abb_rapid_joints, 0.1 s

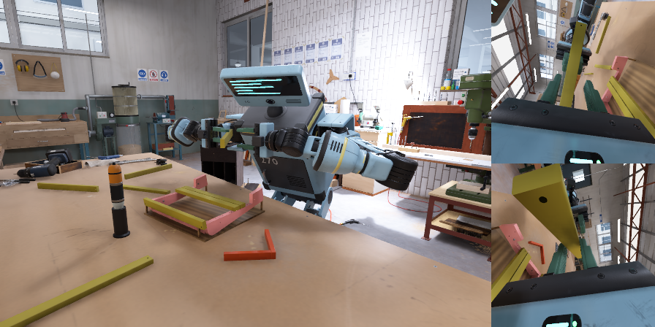R joints 123 60 -80 132 -34 11 -142, 439 -42 1031, 17 99 0, -1 0 100, 26. L joints 109 54 -64 124 -35 27 -143, 443 34 1028, 0 -100 -1, 0 1 -100, 44. Torso joints 263. Base. Camera 1213 629 1153, -78 -58 -22, -60 80 0
T_ROB_R: MoveAbsJ [122.9,60.3,-80.1,131.7,-33.9,10.9,-142.1], vmax, fine, tool0;
T_ROB_R: g_MoveTo 25.7;
T_ROB_L: MoveAbsJ [109.1,53.8,-64.3,123.6,-35.0,27.1,-143.3], vmax, fine, tool0;
T_ROB_L: g_MoveTo 43.8;
Set_torso [262.8];
Set_base [0.0,0.0,0.0];

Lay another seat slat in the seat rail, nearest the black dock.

T_ROB_R: MoveAbsJ [122.7,60.3,-79.9,131.8,-33.8,10.9,-142.2], vmax, fine, tool0;
T_ROB_R: g_MoveTo 0.3;
T_ROB_L: MoveAbsJ [109.3,50.9,-64.5,121.3,-35.6,27.2,-143.7], vmax, fine, tool0;
